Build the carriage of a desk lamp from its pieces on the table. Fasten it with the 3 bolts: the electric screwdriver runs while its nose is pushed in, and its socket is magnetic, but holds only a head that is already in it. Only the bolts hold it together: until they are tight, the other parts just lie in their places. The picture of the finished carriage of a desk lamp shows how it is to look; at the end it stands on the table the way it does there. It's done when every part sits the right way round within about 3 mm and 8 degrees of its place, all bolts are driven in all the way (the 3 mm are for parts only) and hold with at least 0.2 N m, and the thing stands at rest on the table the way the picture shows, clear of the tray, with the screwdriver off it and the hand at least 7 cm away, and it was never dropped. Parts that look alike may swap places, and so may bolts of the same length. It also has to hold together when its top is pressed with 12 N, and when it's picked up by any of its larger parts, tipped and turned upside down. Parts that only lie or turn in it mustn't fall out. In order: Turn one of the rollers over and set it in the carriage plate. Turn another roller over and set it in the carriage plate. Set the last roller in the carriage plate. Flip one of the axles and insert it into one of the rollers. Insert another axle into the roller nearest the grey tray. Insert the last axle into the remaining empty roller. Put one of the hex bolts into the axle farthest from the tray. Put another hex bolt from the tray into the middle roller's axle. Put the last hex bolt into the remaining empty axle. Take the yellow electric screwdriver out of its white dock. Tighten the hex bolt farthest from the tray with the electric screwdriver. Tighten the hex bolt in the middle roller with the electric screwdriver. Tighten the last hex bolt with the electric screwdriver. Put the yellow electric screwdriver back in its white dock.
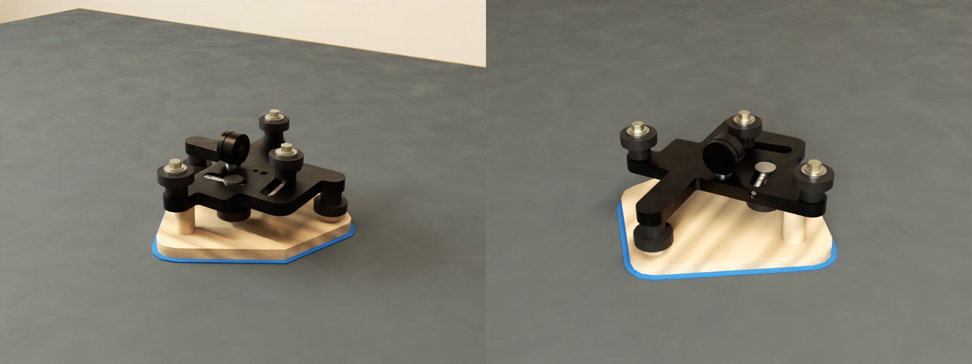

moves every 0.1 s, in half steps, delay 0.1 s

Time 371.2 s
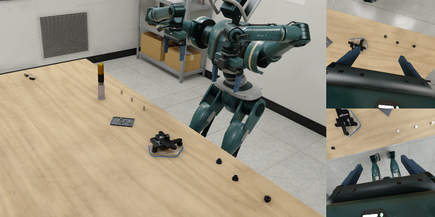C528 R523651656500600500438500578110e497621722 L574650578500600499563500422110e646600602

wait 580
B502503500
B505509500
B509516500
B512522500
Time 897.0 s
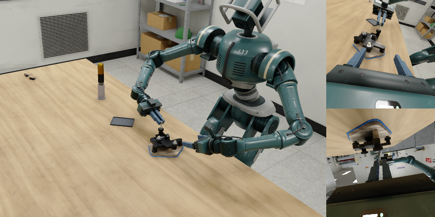C528 R515715605558531425578504562011e501679717 L547715572442538572578499563080e651685551

R500506500
R500508500
R499510498
R499512498
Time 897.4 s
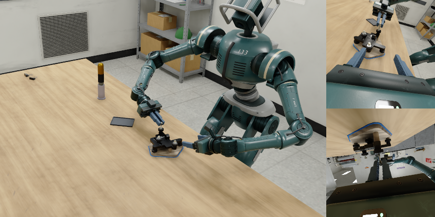C528 R515716605558531425578504562011e501679716 L547715572442538572578499563080e651685551

R500512500
R500512500
R500510500
R500508500
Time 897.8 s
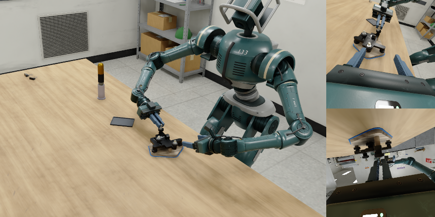C528 R515719605558531425579504562011e502681716 L547715572442538572578499563080e651685551

R500506500
hold
hold
hold
hold
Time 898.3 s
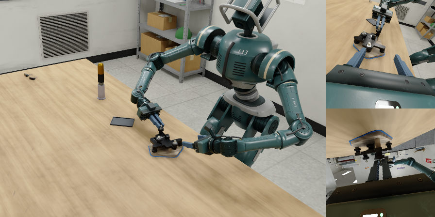C528 R515720605558531425578504562011e502681715 L547715572442538572578499563080e651685551

hold
hold
hold
hold
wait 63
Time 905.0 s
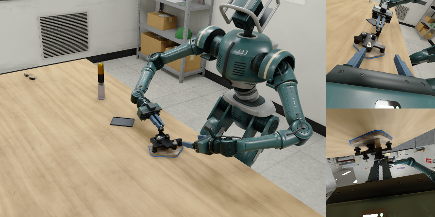C528 R515720605558531425578504562011e502681715 L547715572442538572578499563080e651685551

hold
hold
hold
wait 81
R500500500500500500515
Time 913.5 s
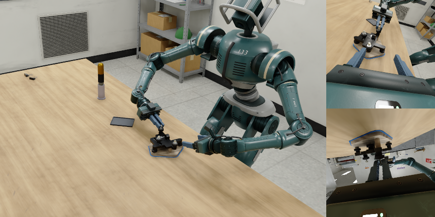C528 R515720605558531425578504562011e502681715 L547715572442538572578499563080e651685551

R500500500500500500513
hold
hold
R500498500
R500494500
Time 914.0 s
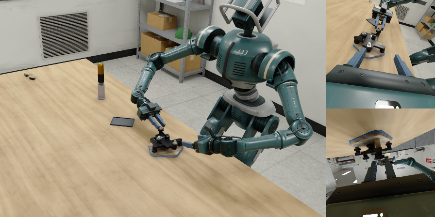C528 R515720605558531425578504562024e502681715 L547715572442538572578499563080e651685551

R496488505501498502500
R492480510505498504500
R484472520509496506504
R472464534514494510500
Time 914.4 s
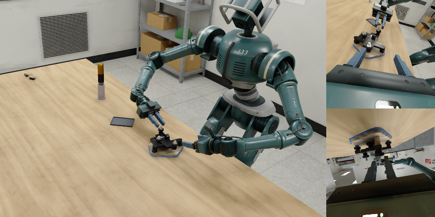C528 R514717605558533425578504563024e501679716 L547715572442538572578499563080e651685551

R458462550516492514500
R446464564520490516500
R438468574521488518503
R431468578522488519500e491444527
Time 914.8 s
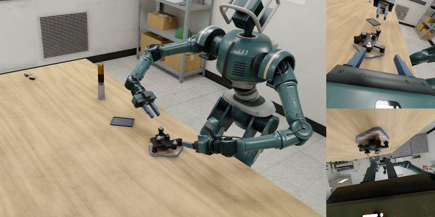C528 R506710615558546433574504567028e498669721 L547715572442538572578499563080e651685551

R430472577521490518504
R432472576519490519500
R431472578520488521503
R431470578520488521500
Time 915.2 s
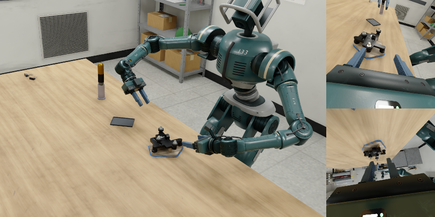C528 R491704632555563445568503573035e497659727 L547715572442538572578499563080e651685551

R431470578518488522503
R429470580518488522500
R430470577518490522503e499466506
R430470577518490522500
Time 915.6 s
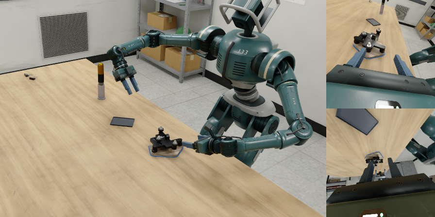C528 R477697649549577459562503579041e497653730 L547715572442538572578499563080e651685551

R430472577517488523503
R431472578517488523500
R431470578517488523503
R429470580516488525500
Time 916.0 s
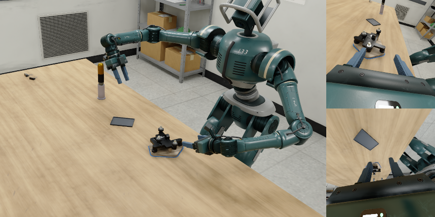C528 R462691665538588473555502583047e497647731 L547715572442538572578499563080e650684551

R431472578516488525503
R431470578515488524500
R430470577513488525503
R429472580513488525500
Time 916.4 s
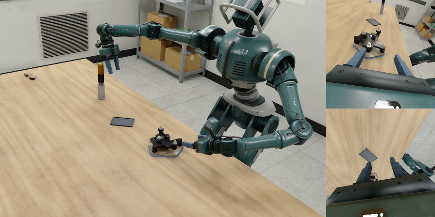C528 R448685682524596486548501588053e497643731 L547715572442538572578499563080e650684551

R433474577513488525504
R437478573512488523500
R446486560509490522500
R457498544508494516500
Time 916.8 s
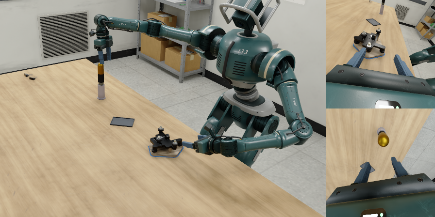C528 R434679699508600495540501592060e497639731 L547715572442538572578499563080e650684551

R472506527505496511500
R486512511
R496512505
hold
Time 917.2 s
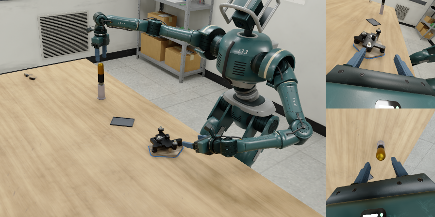C528 R428679705500600499537501593060e497639731 L547715572442538572578499563080e650684551

hold
hold
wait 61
R498504501
R498512501
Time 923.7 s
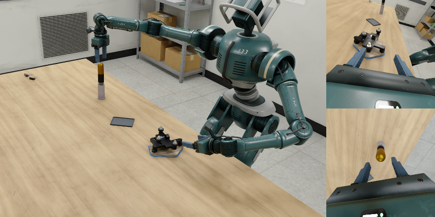C528 R428680705500600499537501593060e497639732 L547715572442538572578499563080e650684551

R498522501
R498534504
R497544502
R497550502500500500495
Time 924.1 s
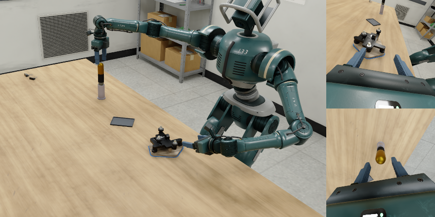C528 R428685706500600499537501593060e497641732 L547715572442538572578499563080e650684551

R497554499
R500556500500500500493e501512506
R501554502 Le500502500
R501546502
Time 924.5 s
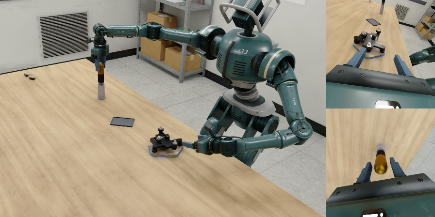C528 R427696706500600499537501593052e497644733 L547715572442538572578499563080e650684551

R500536500
R499520498
R500510500
R500504500500500500503
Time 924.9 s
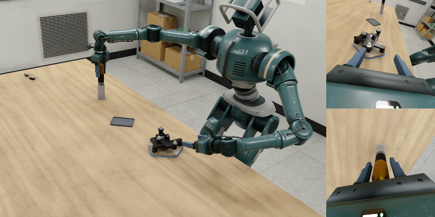C528 R427703706500600499537501593052e497647733 L547715572442538572578500563080e651685551

R500500500500500500460
R500500500500500500460
R500500500500498500460
R500500500500500500460
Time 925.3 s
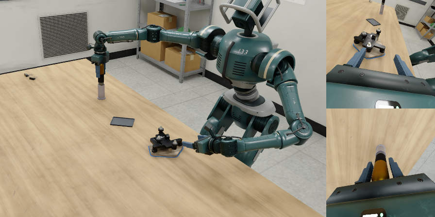C528 R427704706500600499537501593041e497648733 L547715572442538572578499563080e651685551

hold
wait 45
R500498500
R500494500
R500486500
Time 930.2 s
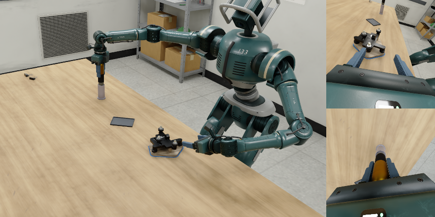C528 R427704706500600499537501593034e497648733 L547715572442538572578499563080e651685551

R500472500e500482500
R500460500 Le500500500
R499448498e499478498
R501442497 Le501506497
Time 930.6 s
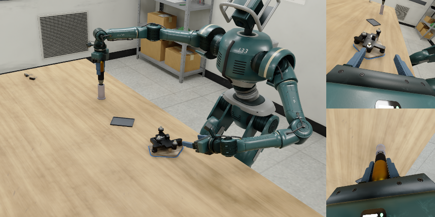C528 R427699706500600499537501593034e497645733 L547715572442538572578500563080e650684551

R501428497e499470494
R503430498
R509426487500498500500
R521442477500496500500
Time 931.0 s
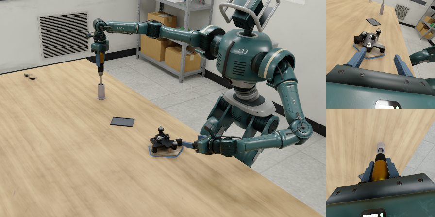C528 R427686706500600499537501593034e497640732 L547715572442538572578500563080e650684551

R532456461500494500500
R544472446500494500500
R557488429500492500500
R565496419500490500500
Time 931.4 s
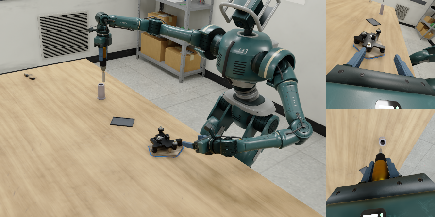C528 R433677698500600500534500594034e498638733 L547715572442538572578499563080e650684551

R567500418500490500500
R567500418499490498500
R567500415499490498500e495494484
R567500415500490500500 Le502506499
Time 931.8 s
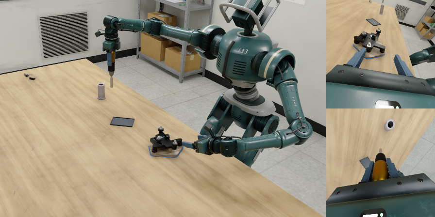C528 R447677681500600500527500596034e498639734 L547715572442538572578499563080e650684551

R567500415500490500500e494494471
R567500415499490498500
R566496416499490498500
R567498418500490500500
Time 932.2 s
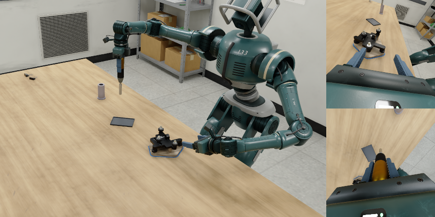C528 R461677663500600500520500598034e496637727 L547715572442538572578499563080e651685551

R567498418500490500500
R567498418498492501500
R568500417500492500500
R567500415500490500500e496490434
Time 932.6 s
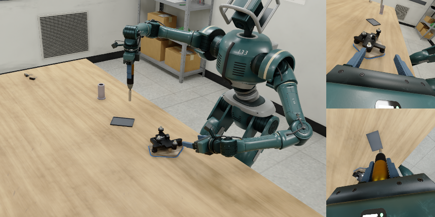C528 R475677646500600500513500599034e494637717 L547715572442538572578499563080e651685551

R567500418499490498500
R567502418499490498500
R568504417500490500500
R567500415498490501500
